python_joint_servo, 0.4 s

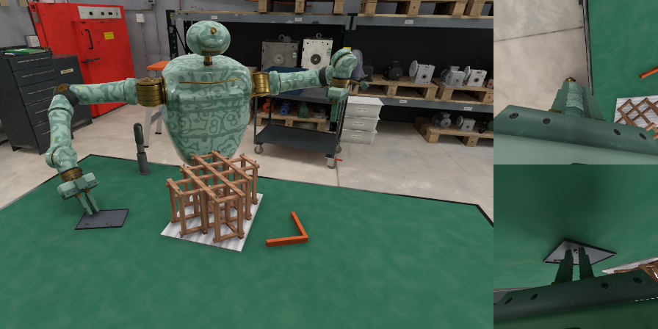R joints 100 109 -119 108 -73 36 -66, 380 -500 19, 52 32 -79, -53 85 0, 12. L joints 122 76 -85 106 157 -142 122, 440 419 274, 0 0 -100, 56 -83 0, 26. Torso joints 226. Base. Camera 1312 -309 628, -82 33 -47, 37 93 2
right.servo_j([1.749, 1.895, -2.076, 1.885, -1.275, 0.634, -1.149])
right.gripper.move(0.012)
left.servo_j([2.121, 1.332, -1.492, 1.857, 2.735, -2.484, 2.138])
left.gripper.move(0.026)
torso.move(0.226)
base.move(0.000, 0.000, 0.000)

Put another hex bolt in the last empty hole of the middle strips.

right.servo_j([1.747, 1.897, -2.068, 1.888, -1.280, 0.640, -1.145])
right.gripper.move(0.000)
